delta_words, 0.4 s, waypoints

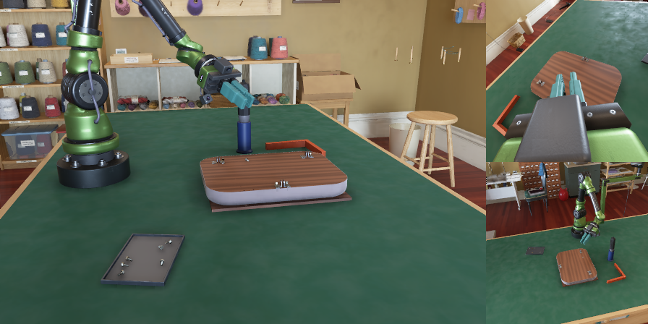R 2 189 1022, 64 46 -62, -69 0 -72, 14. Camera 375, 0 32 95, 100 1 0

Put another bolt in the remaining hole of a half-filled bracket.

R left 2 down 73 away 2 tipnear 4 tipright 5
